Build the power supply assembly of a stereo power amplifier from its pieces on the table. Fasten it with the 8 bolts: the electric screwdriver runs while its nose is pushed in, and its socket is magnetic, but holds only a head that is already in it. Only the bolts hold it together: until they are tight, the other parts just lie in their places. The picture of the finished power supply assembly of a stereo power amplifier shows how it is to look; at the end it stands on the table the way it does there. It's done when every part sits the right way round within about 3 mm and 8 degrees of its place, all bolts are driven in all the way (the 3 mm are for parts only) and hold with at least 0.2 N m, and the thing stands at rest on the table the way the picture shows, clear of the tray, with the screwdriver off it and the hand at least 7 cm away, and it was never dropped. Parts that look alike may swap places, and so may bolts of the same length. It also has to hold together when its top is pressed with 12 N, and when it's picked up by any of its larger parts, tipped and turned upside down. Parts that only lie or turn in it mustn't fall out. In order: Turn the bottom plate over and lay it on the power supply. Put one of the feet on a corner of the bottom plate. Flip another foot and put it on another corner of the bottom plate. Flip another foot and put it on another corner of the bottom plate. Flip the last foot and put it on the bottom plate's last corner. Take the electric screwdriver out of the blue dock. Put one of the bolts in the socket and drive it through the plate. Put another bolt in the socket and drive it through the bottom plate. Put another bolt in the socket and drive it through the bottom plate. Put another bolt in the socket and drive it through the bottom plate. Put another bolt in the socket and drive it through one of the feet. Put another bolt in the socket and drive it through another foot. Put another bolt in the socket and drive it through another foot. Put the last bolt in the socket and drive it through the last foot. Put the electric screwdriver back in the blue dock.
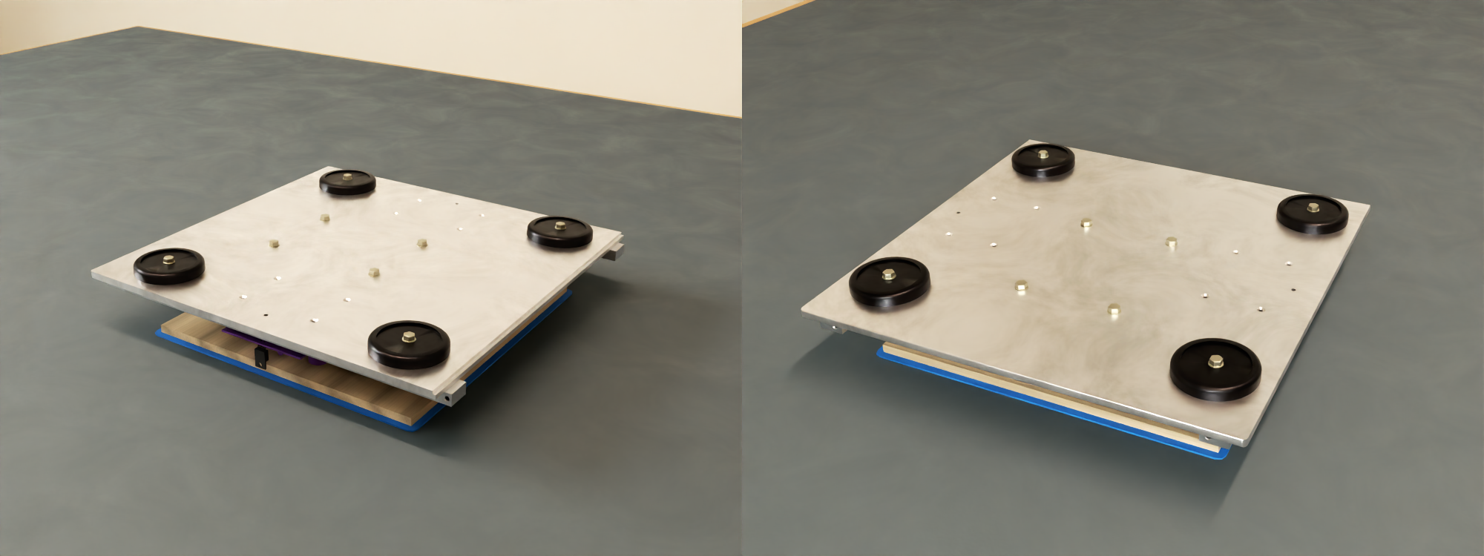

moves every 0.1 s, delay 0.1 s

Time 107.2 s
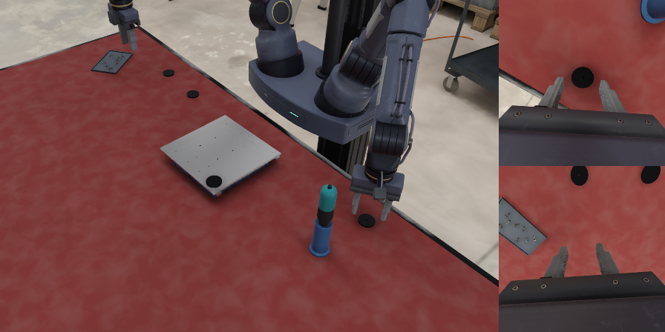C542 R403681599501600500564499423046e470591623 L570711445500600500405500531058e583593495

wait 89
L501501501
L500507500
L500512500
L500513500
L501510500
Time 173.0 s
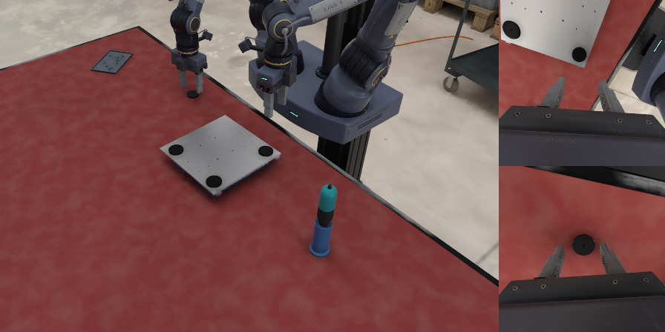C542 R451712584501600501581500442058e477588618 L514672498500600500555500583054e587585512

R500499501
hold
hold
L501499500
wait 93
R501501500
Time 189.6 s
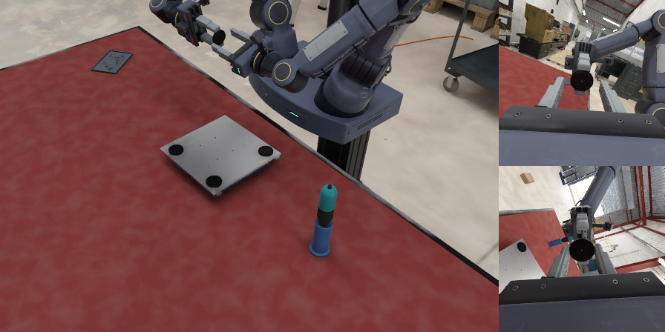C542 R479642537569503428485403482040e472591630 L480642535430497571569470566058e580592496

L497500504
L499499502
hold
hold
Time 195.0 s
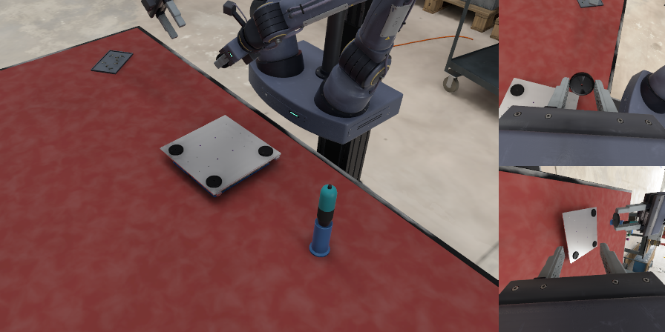C542 R448651563551568447546426450058e480587635 L481658533451572550563489577040e581585509

R483506515510496515500 L500532500485503490500
R484505514511495515500 L501535500486502489500
R485505513511495515500 L502537499486503488500
R487505512511495514500 L502537497486503488500
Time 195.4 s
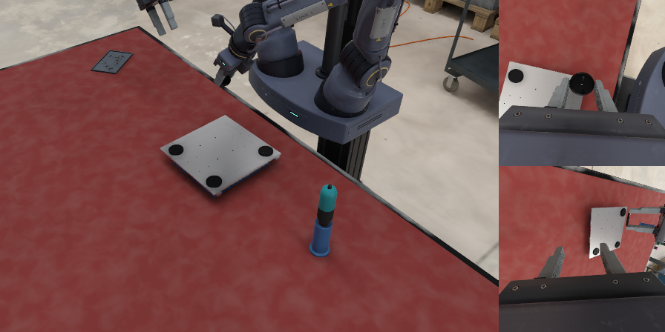C542 R440654570537585463564448444058e481586635 L480673533466588534565495576040e570586507

R488504512511495514500 L501537497486503489500
R489503511512495514500 L501536497487503489500
R491503509512495514500 L502534497487503488500
R493502507511495513500 L503531498487503489500
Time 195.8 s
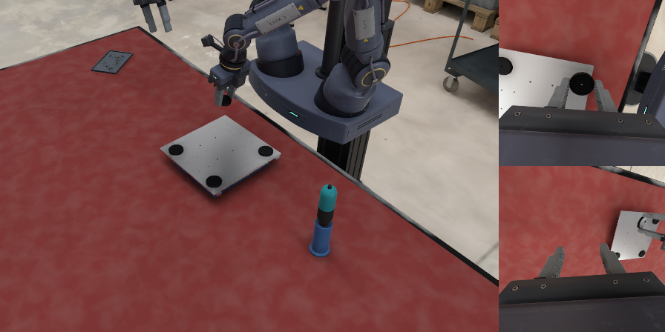C542 R434657575520596480577472443058e483586634 L480689531484597517568498573040e554589510

R495501505511495511500 L503526498489502490500
R497500504509496509500 L502521498492502493500
R499500502506497506500 L502517499
R500499501504498504500 L502512501
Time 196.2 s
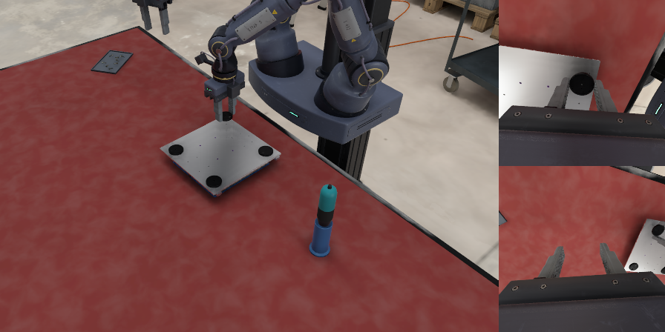C542 R431658577504600497584495446058e484585633 L481701530500600501570500571040e540593515

L501506501
hold
L501499500
hold
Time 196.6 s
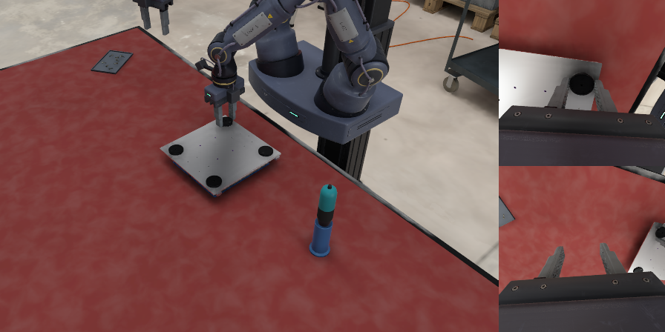C542 R430658578500600501585500448058e484585633 L481705530500600500571500571040e538594515

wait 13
L501500500
L501501500
L501503499
L501503499
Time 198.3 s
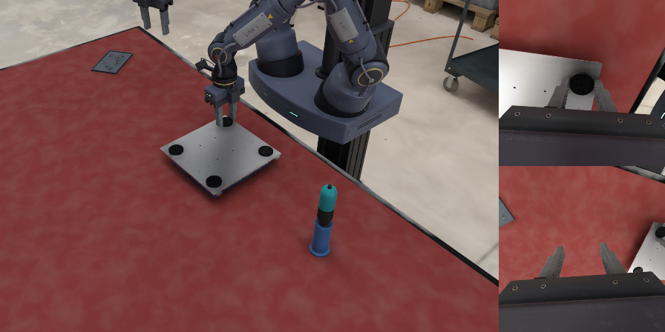C542 R430658578501600500585500448058e484585633 L481705530500600500571500571040e538594515

L501502500
L501502500
hold
hold
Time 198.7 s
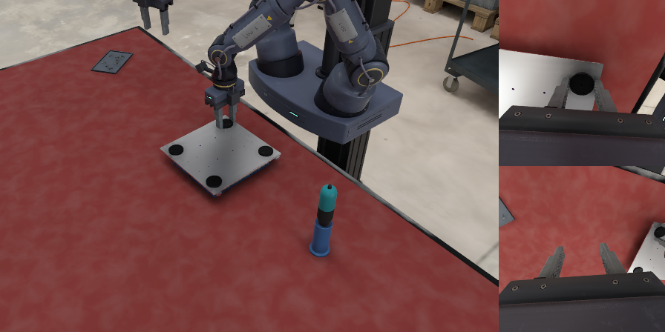C542 R430658578501600500585500448058e484585633 L481707530500600500571500571040e537594515

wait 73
R500499502 L502500500500500500514
R498498504500501500500
R494498507500502500500 L501496500
R489499511 L501489499
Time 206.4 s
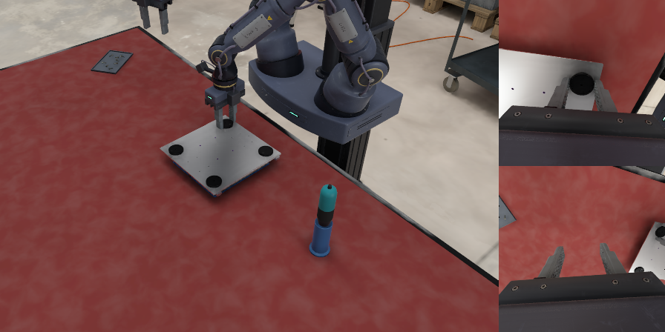C542 R429657579501600500585500447058e484585633 L482707530500600500571500571045e537594515

R484499515500502500500 L502483496500497500507
R481499519 L505479489500492500500
R478500522 L512475479500489500500
R478502523500501501500 L520474469500488500500
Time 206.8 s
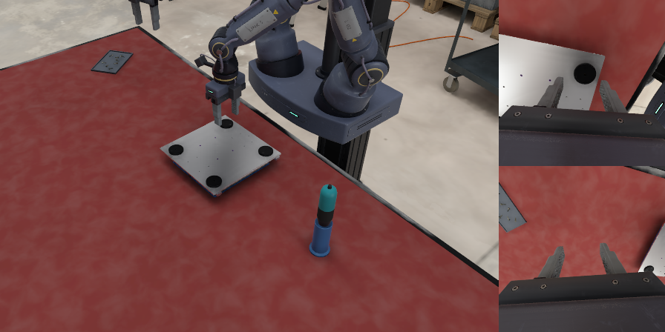C542 R421657586501600500583499445058e483586633 L483699526500600500565500576059e542592515

R478503523500502501500 L524476462500489500500
R479504521 L525478460500490500500
R479505520500501500500 L525480460500491499500
R478504520500501500500 L524481459500492499500
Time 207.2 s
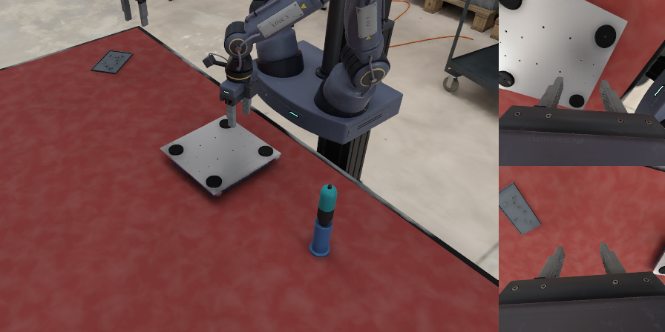C542 R411659595501600500582500443058e479587633 L493689510500600500552500586059e557587511

R478505520500501500500 L522482458500493500500
R479506521 L523483458500493500500
R479507522500501501500 L524483457500492500500
R480507520500502501500 L523483458499493500500
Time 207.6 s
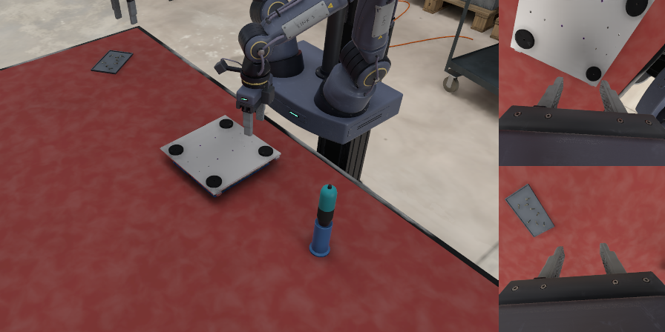C542 R401662604501600500582499442058e474590632 L502681492500600501542499591059e569586509

R479508521 L523482457499493500500
R478511522 L524483457500493500500
R479512522500501500500 L523485459500494499500
R479511522 L523485459500493499500
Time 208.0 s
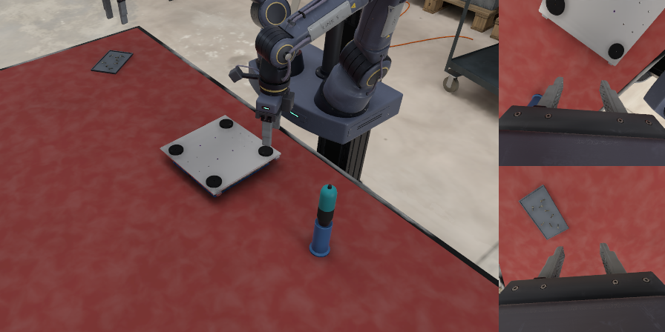C542 R391667614501600500581499441058e467594632 L512674473499600501532500595059e576585509

R478511522500501501500 L523485458500493500500
R479512521500501501500 L523485457499493500500
R480513520 L523487456499492500500
R480515520500502500500 L525489454500492500500
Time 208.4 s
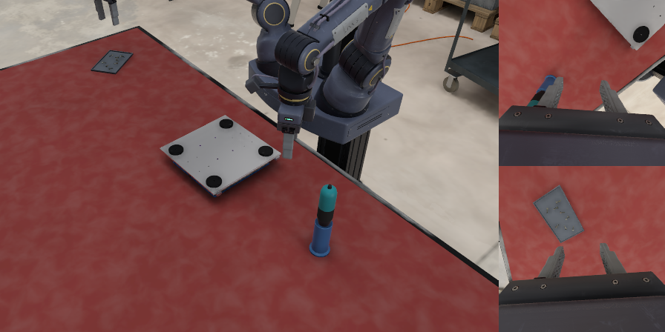C542 R382672623501600499580499440058e460600632 L522667454500600500521500598059e577586506

R482515518 L525491455500492500500
R484515517500501501500 L527490455499490500500
R488513513500501501500 L525491460499490500500
R491511510 L522495464500489500500
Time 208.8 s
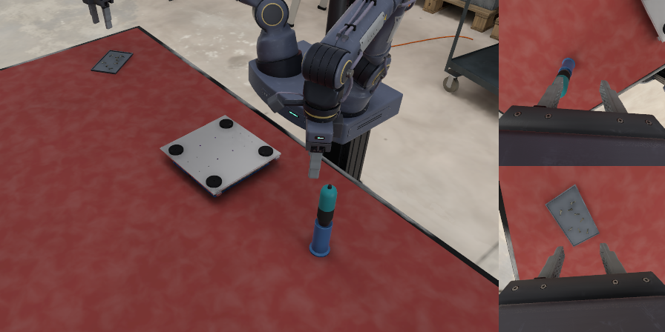C542 R374679630501600499578499438058e452608633 L533663434500600500508500600059e575590500

R493509507500501500500 L515500472500490500500
R496507503500502500500 L509505485499494500500
R499504502 L505506494499497500500
L503503498
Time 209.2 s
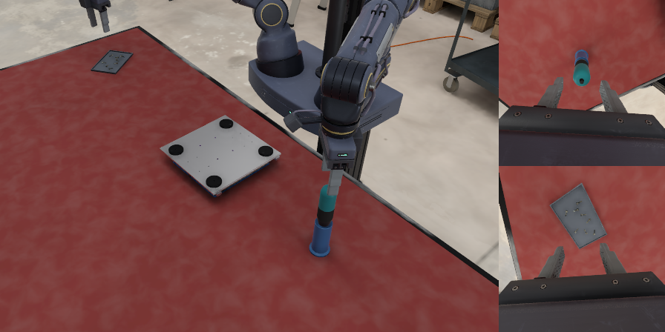C542 R371683633501600499577499436058e448613634 L538664424500600500496500600059e572594494

R501500501 L501500500500500500500
hold
hold
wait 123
R501499500500500501460 L501500500
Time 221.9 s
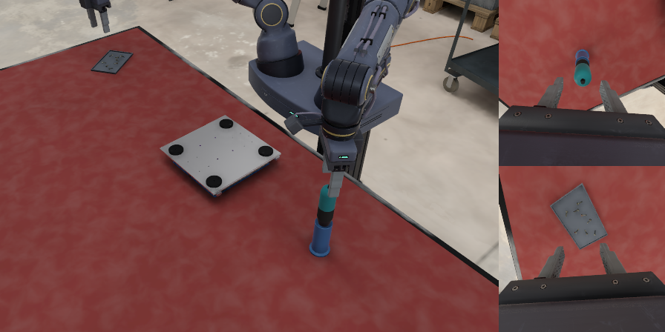C542 R371683633501600499577499436058e448613634 L538664424500600500495500600059e572594494

R501499500500501501460 L501506501
R501499500500503500460 L502515501
R501500501500506500500 L502523500
R501502501500509500463 L502529499
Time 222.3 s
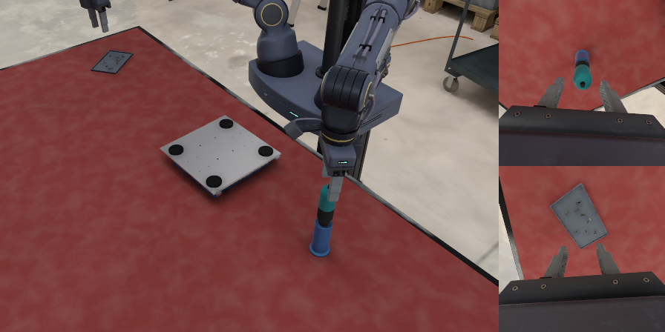C542 R371683633500600499575499434040e449613634 L539669424500600500495500600059e572594493

R502504501500511500500 L502531500
R503507500500513500500 L502529502
R503510500500513500500 L502523502
R503512500500513500500 L502517502500500500460
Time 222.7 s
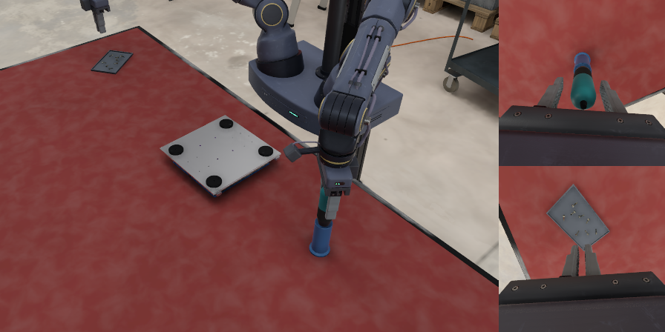C542 R371686633500600499562500422009e449612633 L539682424500600500495500600059e571596491

R504514500500514500500 L501509501500500500460
R504516499500514500500 L500502500500500500460
R503517499500513500500
R503518500500513500500 L501499501500500500460
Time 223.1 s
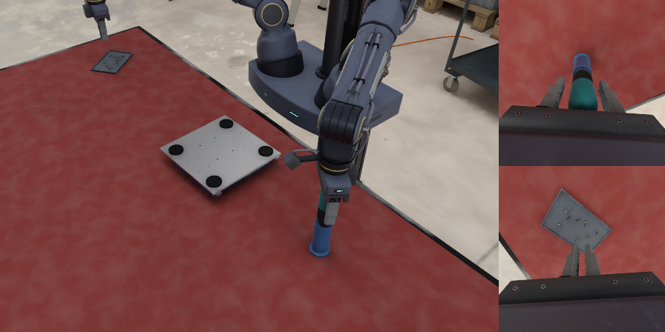C542 R373693633500600500544499410009e448613632 L539685424500600501495499600048e571597490

R503519501500513500500 L501499501500500500460
R503521500500513501500
R504522500500513501500
R504522500500513500500
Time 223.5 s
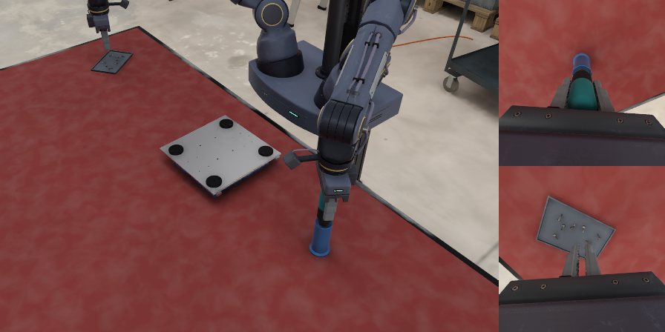C542 R373702633500600500526500403009e447614632 L539685424500600501495499600035e571597490

R503519500500510500500
R502516499500507500500 L501499500
R502514500500504500500 L501494500
R501511501500502500500 L501487500
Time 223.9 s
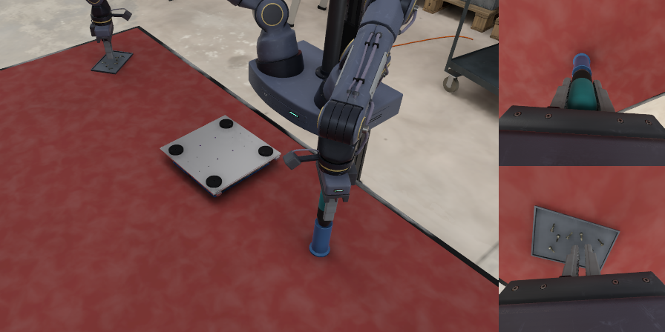C542 R374711632500600500512500401009e445617631 L539685424500600501495499600035e571597490

R500505502 L500477500499500501500
L500470500
L501466500
R501499500 L501465500
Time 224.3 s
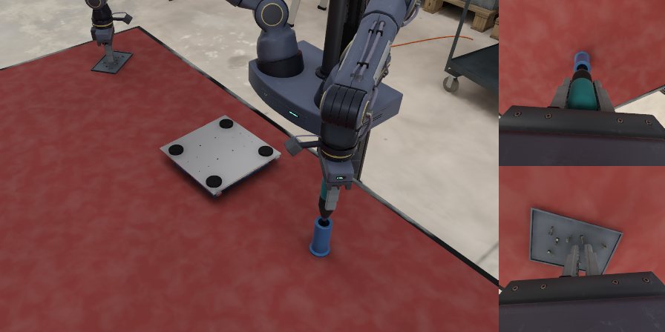C542 R374713633500600500511500401009e444618631 L539675424499600500495500600035e572595492

L501467501
L502470501
L501478500
L500485500
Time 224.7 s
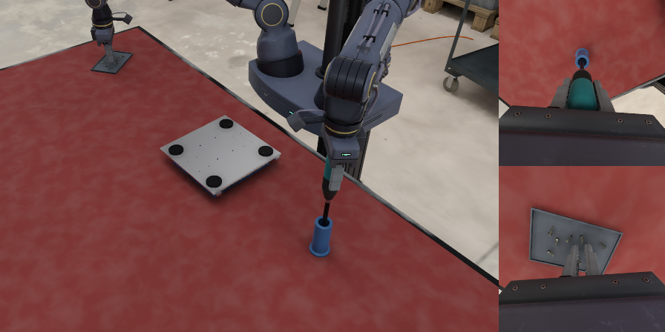C542 R374713633500600500511500401009e444618630 L539662424499600500495500600035e573593494

L500492501
hold
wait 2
L501498500
hold
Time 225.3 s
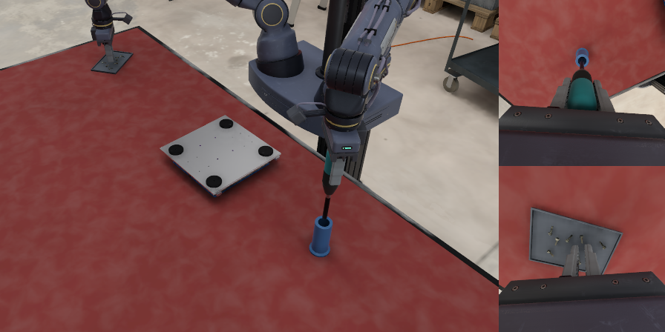C542 R374713633500600500511500401009e444618630 L539659424499600500495500600035e573593495

hold
L501499501
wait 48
R501500500
R503503500
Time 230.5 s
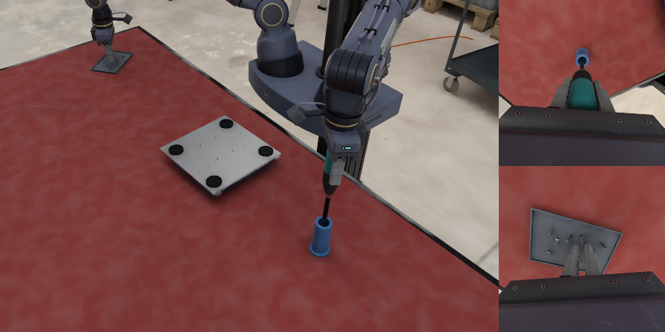C542 R374713633500600500511500401009e444618630 L539659424499600500495500600035e573593495

R504507500500501500500
R503507500
R502506500
R501504500
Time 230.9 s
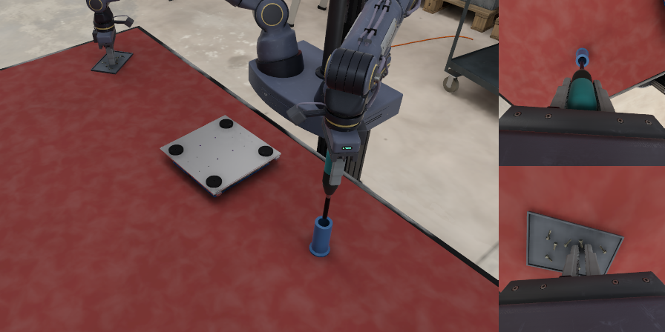C542 R375716632500600500510500401009e444619630 L539659424499600500495500600035e573593495

R501503500
hold
hold
R500501501500501500491
hold
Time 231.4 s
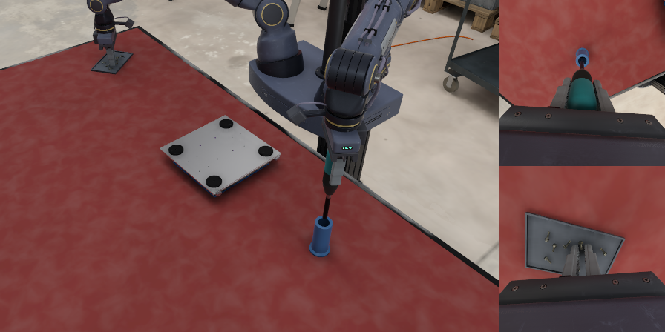C542 R375717632500600500510500401009e444619630 L539659424499600500495500600035e573593495

hold
hold
R501501501
hold
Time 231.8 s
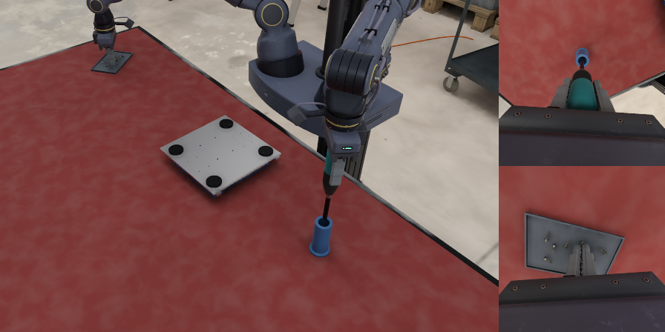C542 R375717632500600500510500400002e444619630 L539659424499600500495500600035e573593495

hold
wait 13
R501498501 L499496503
R501492502 L495491508
R501486501499500499500 L488487516
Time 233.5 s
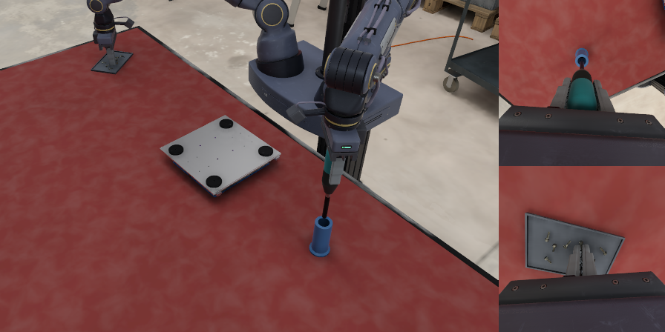C542 R375716632500600500509500400002e444619630 L539658425499600500495500600035e573593495

R504485498498501496500 L480486526
R508486494497503492500 L474488534
R512487488496504489500 L472491538
R518488480495505486500 L469493541
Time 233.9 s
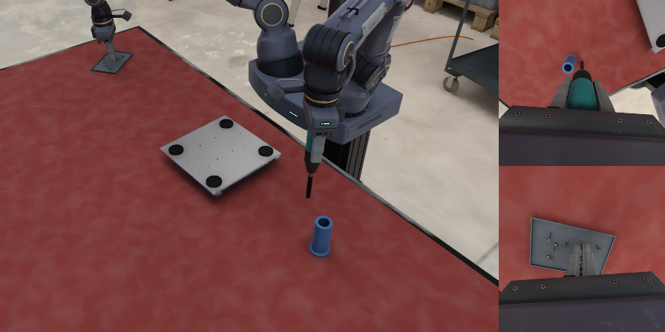C542 R377710631508600497506496400002e444618631 L529654437499600500495500600035e574590500

R523489474495505484500 L467495542
R526490468495505484500 L467496542
R529492461495505484500 L469495542
R530492459496505484500 L472495540
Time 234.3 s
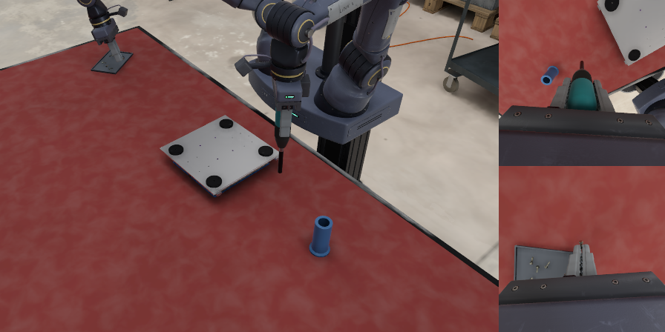C542 R387706618531594488497488401002e443621628 L514652455500600500495500600035e574587506

R530491459496505485500 L471497540
R531492458496504486500 L469498541
R532494458497504486500 L469497541
R531495458498504486500 L470496539
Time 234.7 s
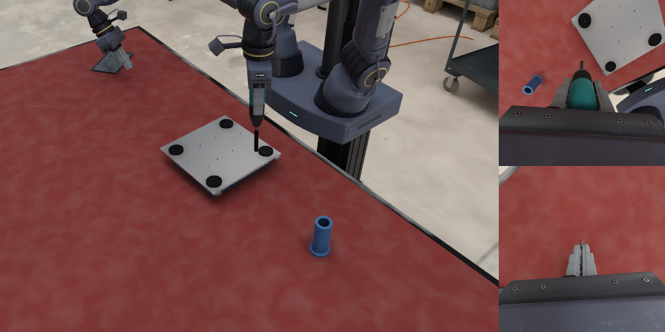C542 R400703600549585481487485402002e442621623 L501651473500600500495500600035e571585509

R531494458497504486500 L469496540
R531494460497503487500 L470496539e478500508
R533494460498503487500 L470497540
R534495460498503487500 L470499542
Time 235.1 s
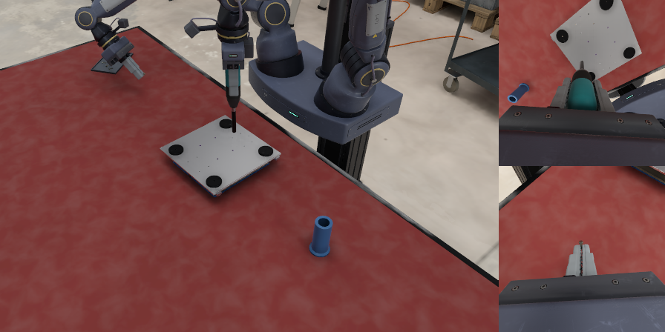C542 R414700582565572475479485403002e442621617 L487650490500600500495500600035e564585512

R533497461498503487500 L471499542
R532497462498503486500 L472499542
R532496460498503485500 L471499542
R531496461498503485500 L470499540
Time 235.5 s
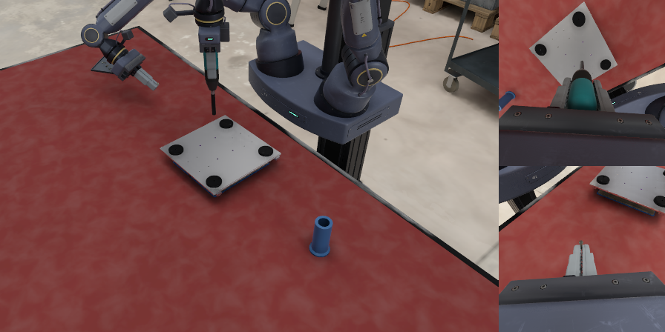C542 R428699564577556470472488405002e442622612 L474650508500600500495500600035e553586516

R531495461498503484500 L469499540
R529494463499503484500 L468502540
R525493467499502483500 L467505539
R520493474498502484500 L469507536
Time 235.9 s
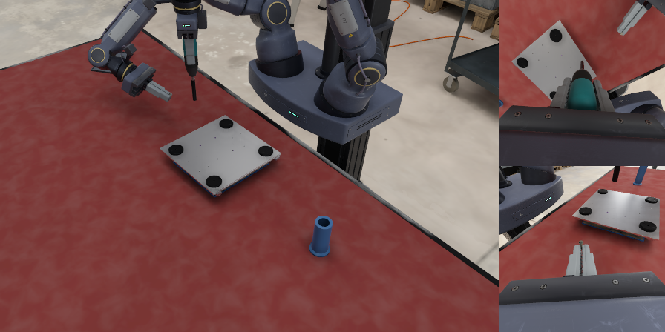C542 R440697548587536466466494406002e441628605 L459651526500600500495500600035e540590523

R516494481498502486500 L473508532
R512495489499501490500 L482508523
R509496494500500493500 L489508514
R506498496500500496500 L495506507
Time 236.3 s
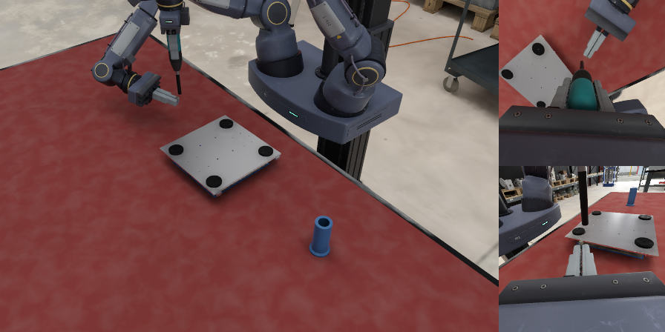C542 R446695540592518464464499407002e439634601 L448655538500600500495500600035e528596530

L499503502
R502499500
hold
hold
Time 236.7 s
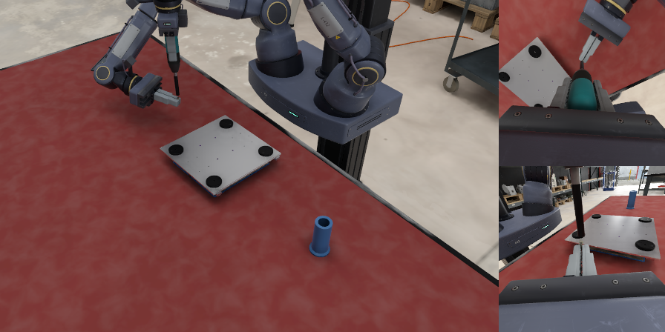C542 R447695540592516464464500407002e439635601 L447657539500600500495500600035e526597531

R501499500
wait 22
L502499501
L502502502
L502504502
L502503501
